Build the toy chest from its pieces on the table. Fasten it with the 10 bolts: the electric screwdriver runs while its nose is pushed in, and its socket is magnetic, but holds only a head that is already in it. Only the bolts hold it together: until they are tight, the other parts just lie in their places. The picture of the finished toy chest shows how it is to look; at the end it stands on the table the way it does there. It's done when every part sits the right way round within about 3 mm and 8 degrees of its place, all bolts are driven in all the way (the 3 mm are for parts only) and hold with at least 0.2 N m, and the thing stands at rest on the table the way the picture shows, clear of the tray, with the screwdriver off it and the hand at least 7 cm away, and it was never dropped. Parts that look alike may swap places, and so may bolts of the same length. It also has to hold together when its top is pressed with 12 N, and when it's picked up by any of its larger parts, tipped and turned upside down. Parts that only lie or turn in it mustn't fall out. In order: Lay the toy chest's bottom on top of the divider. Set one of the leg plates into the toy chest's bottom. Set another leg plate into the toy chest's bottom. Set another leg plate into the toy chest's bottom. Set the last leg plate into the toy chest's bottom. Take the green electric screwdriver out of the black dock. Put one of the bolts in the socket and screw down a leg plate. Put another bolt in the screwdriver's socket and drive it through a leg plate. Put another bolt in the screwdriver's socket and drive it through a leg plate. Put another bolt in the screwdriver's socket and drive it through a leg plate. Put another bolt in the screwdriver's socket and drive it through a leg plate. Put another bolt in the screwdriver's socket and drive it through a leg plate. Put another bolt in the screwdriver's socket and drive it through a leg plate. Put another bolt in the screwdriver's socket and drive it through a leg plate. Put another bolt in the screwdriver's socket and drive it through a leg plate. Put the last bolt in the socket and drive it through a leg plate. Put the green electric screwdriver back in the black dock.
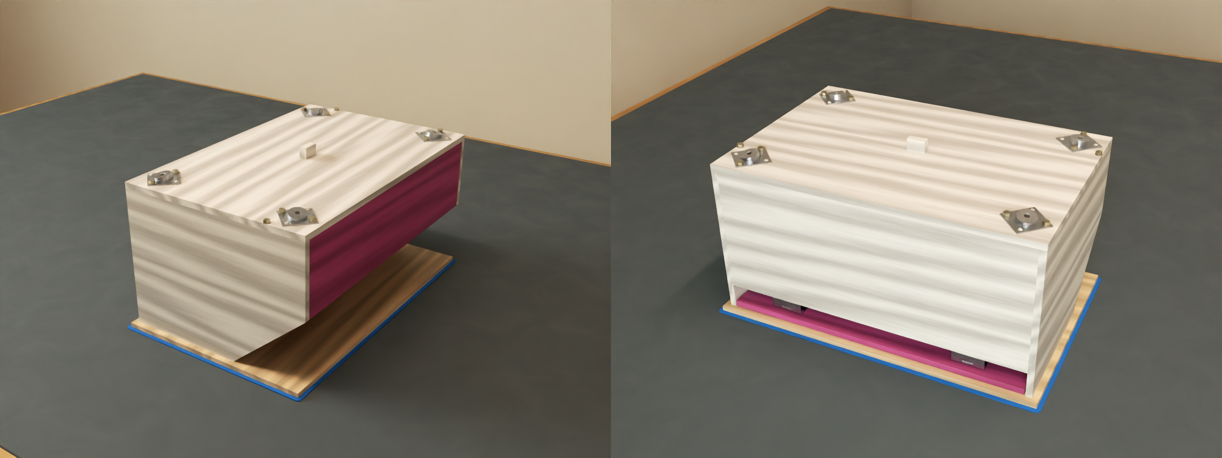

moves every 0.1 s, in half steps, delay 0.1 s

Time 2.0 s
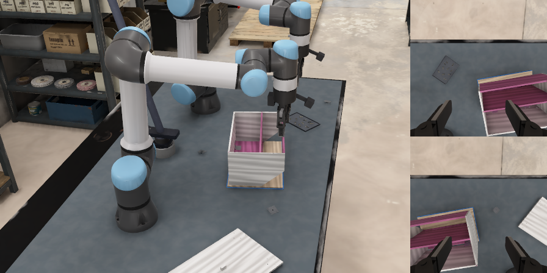C532 R556718601500600500470500405085 L582713684501600500470500404085

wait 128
R497502493500502500500 L494502501498504501500
R490506483500504500497 L485504500496512500500
R480512465500512500500 L474506501493524499500
R468516451500524500491 L463510502488536499500
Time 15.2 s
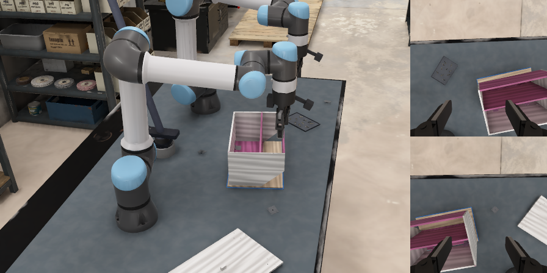C532 R554719597500600500466500406082 L579714684501600497461498408085

R459524435500536500500 L454512501484550499500
R452528425500548500493 L448512502481562498500
R446532417500558500500 L444512502478570495500
R448530416498562501493 L443512505476570491500
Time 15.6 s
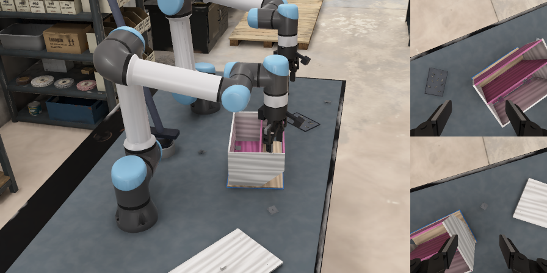C532 R544725582501600501436501423069 L568717684498599484425488434085

R449530418498562501500 L443510505476570487500
R448530421498564501494 L442510503475570485500
R447530419498564501500 L442512503477566484500
R448532416498564501493 L443514505477562484500
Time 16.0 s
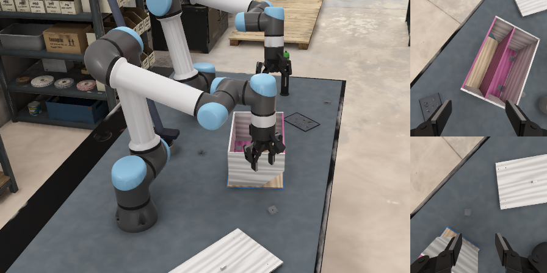C532 R532732564500600501408501461056 L555720685496595468402491483085

R449534418498564501500 L452512505480552485500
R450534417498564501492 L457512502485540487500
R450534417498564501500 L468510502491524491500
R451534415498564501493 L478506501496512495500
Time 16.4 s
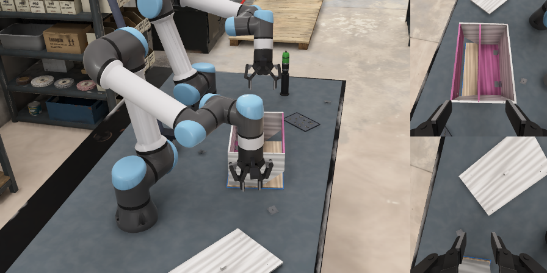C532 R521739546500600501400500508042 L546722685494591459401500514085

R450538415498564501500 L489502501
R448542416498564501493
R449542420498562501500
R450544422498558501496
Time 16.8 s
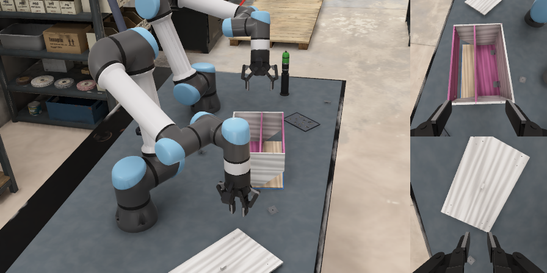C532 R510748528501600501416500554029 L544722686494591459401501516085

R456542428498550501500
R462542436498538501500
R468538451498526501500
R477532464496514502500
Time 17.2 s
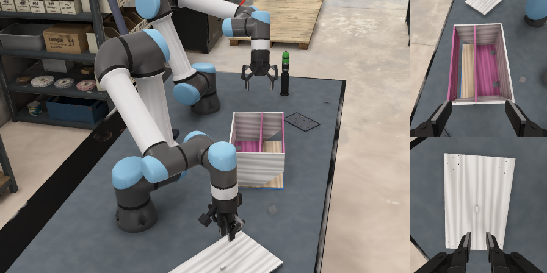C532 R501757514501600501435500576026 L544722686494591459401501516085

R485522478
R492514488498500501500
R495506494
hold
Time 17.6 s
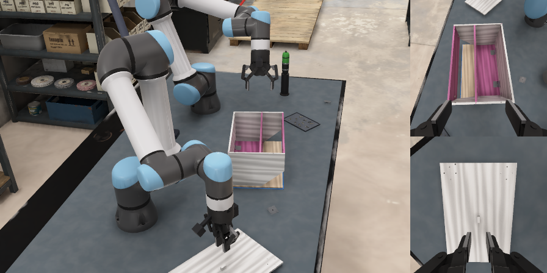C532 R499760511500600500437500578026 L544722685494591459401501516085

hold
hold
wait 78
R500504500
R500514500
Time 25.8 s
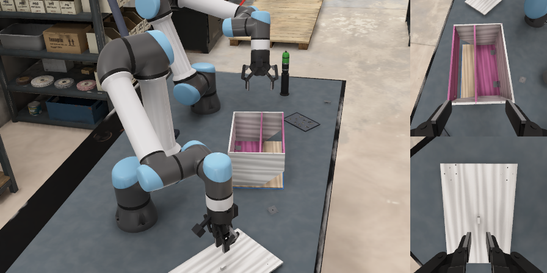C532 R499760511500600499437501577026 L544722686494591459401501516085

R500530500
R501548502500502500500
R501562502
R500564500
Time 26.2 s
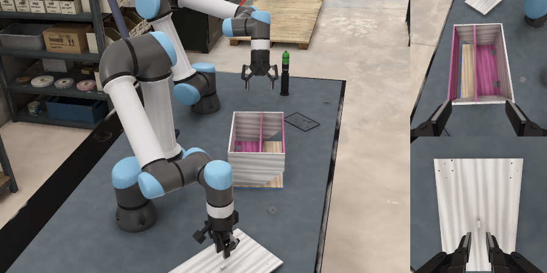C532 R499770511500600500437500578026 L544722686494591459401501516085

R498558501
R498544501
R500530500
R502518499
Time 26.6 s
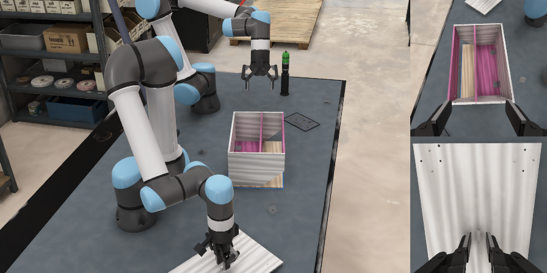C532 R499780511500600500437500578026 L544722686494591459401501516085

R500508500
R500504500
hold
hold
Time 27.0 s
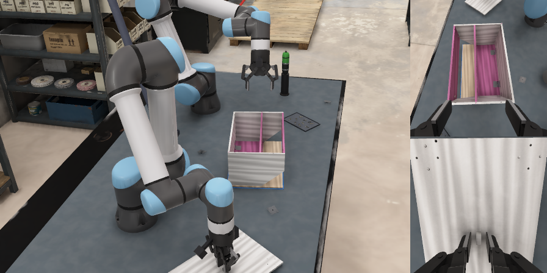C532 R499781511500600499437500578026 L544722685494591459401501516085

hold
hold
hold
R500500500500500500488
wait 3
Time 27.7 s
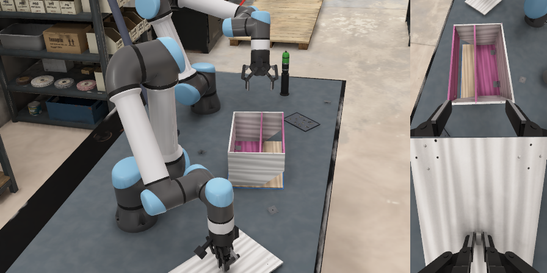C532 R499781511500600499437500578014 L544722686494591459401501516085

R500500500500500500486
hold
hold
hold
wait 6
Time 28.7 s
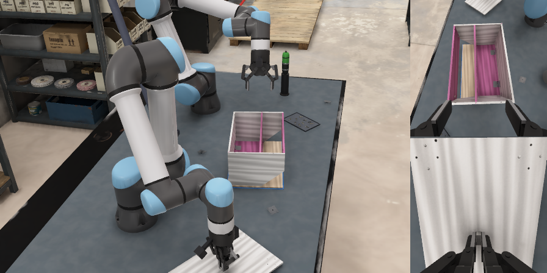C532 R499781511500600499437500578007 L544722686494591459401501516085

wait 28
R500498500
R500490500
R501476502
R501456502
R500438500
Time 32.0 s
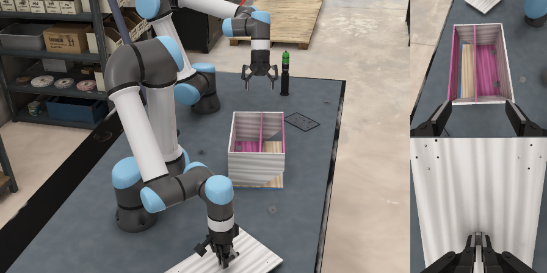C532 R499777511500600499437501578007 L544722685494591459401501516085

R498422501
R500412504
R501404506
R500406509
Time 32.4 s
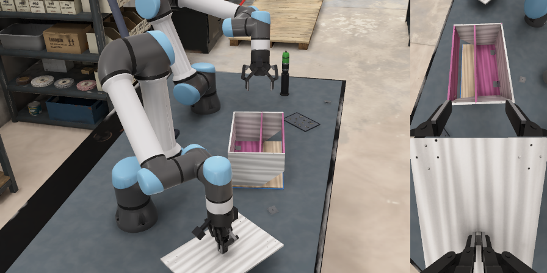C532 R499759512500600499437501578007 L544722685494591459401501516085

R501406513
R506404517
R512412530
R513426542
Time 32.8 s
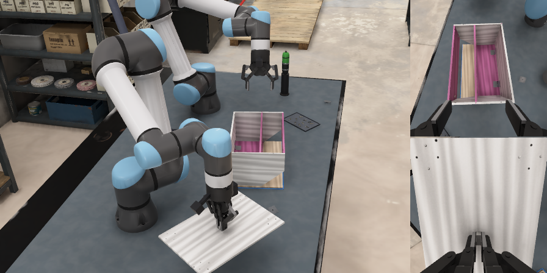C532 R500739517500600499437501578007 L544722686494591459401501516085

R518442558501496502500
R521456570503494501500
R524468579502490499500
R525480588502488499500
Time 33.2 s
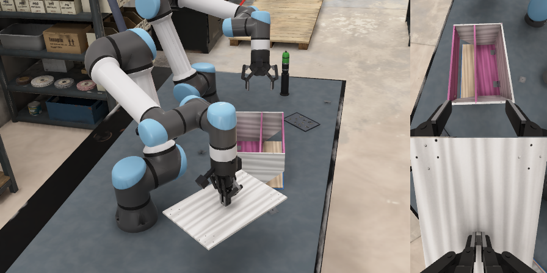C532 R504729531500600499434501575007 L544722685494591459401501516085

R527488591502484499500
R527492591502482499500
R526494589502482499500
R528494588502484499500
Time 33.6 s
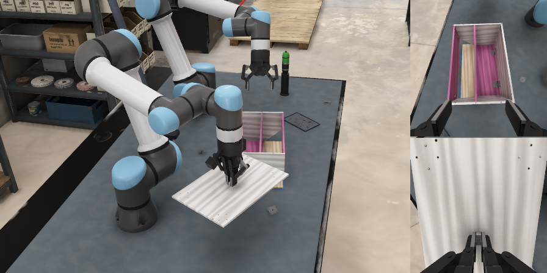C532 R510727551500600499426501567007 L544722685494591459401501516085

R527494591502482499500
R525496592502482499500
R527496591502482499500
R529498590502482499500
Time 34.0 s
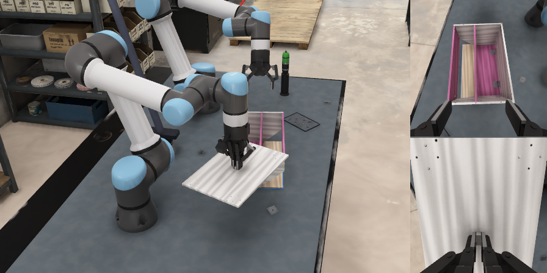C532 R516726570500600499417501556007 L544722686494591459401501516085

R526498589502482499500
R525498588502482499500
R526498589502482499500
R525498592502482499500
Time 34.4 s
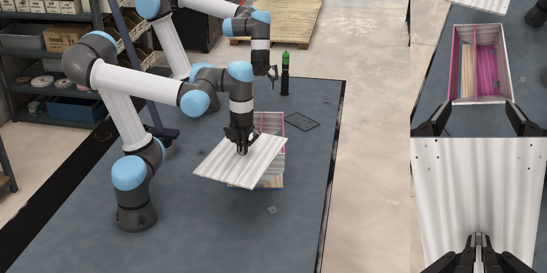C532 R521726590500600499411501545007 L544722686494591459401501516085

R524498590502482499500
R527498591502482499500
R527500591503482501500
R525502592503482501500
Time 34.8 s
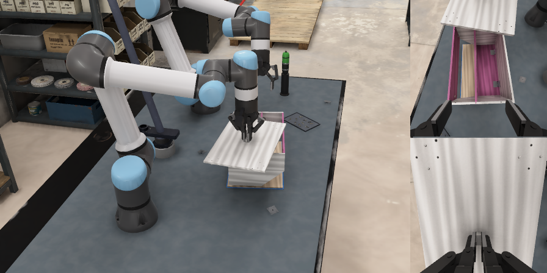C532 R526726609500600499405500533007 L544722685494591459401501516085

R525502592502482499500
R524502590502484499500
R524506590502484499500
R526510589502484499500
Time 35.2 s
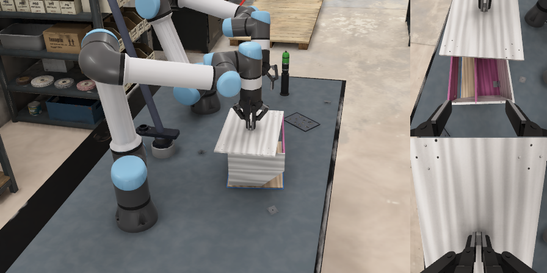C532 R531727629500600499402500520007 L544722685494591459401501516085

R528514584502488499500
R527520578502490499500
R523526564
R517530551
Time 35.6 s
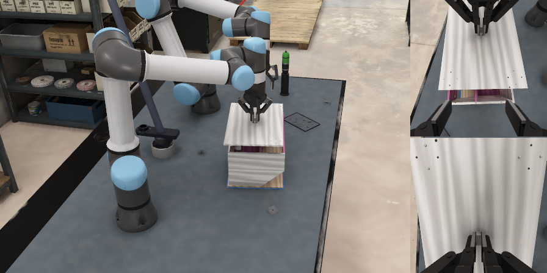C532 R537731645500600499401500513007 L544722685494591459401501516085

R512530536502498499500
R509532524
R504528514502500499500
R503522507
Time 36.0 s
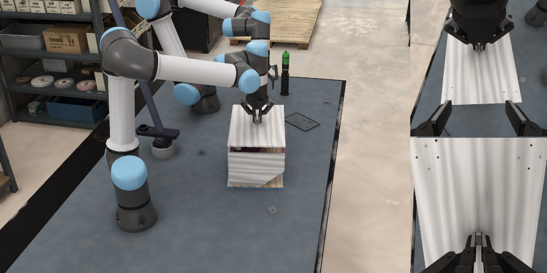C532 R539738651500600500401500512007 L544722686494591459401501516085

R503514505
R502510504
hold
hold
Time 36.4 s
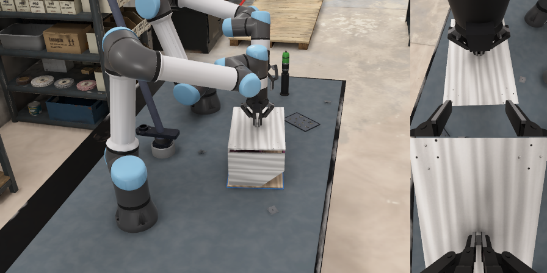C532 R539740652500600500401500513007 L544722686494591459401501516085

R500498500
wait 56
R500500500
R501504502
R501508502
R499508503
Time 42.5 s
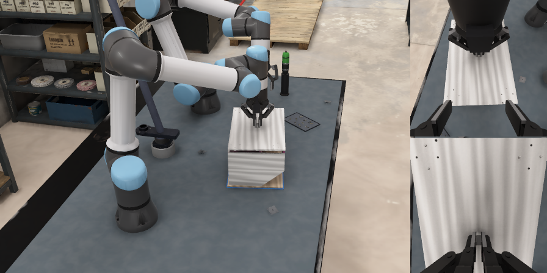C532 R539741652500600500401500513007 L544722686494591459401501516085

R499506503
hold
hold
R500500500
hold
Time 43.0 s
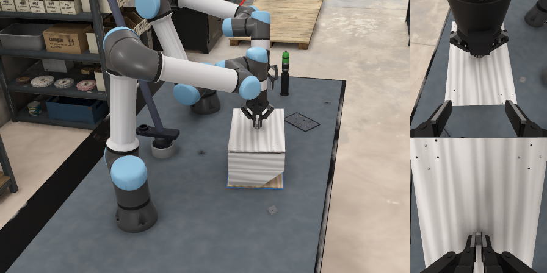C532 R539742653500600500401500513007 L544722686494591459401501516085

R498500501
hold
R497500499
R499500498
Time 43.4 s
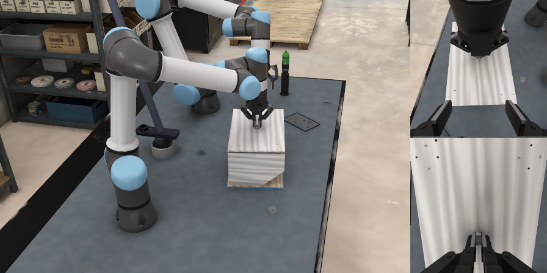C532 R538743653500600500401500513007 L544722686494591459401501516085

R501500497
R504500498
hold
R503500501
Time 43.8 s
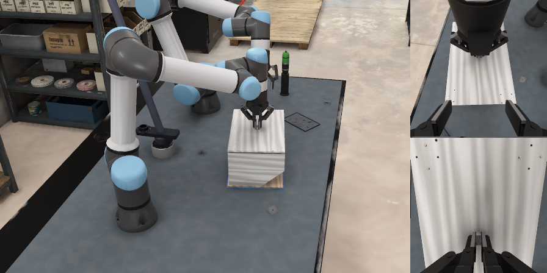C532 R539743653500600500401500513007 L544722685494591459401501516085

R501500502
R499502503
R497502503
R496502502
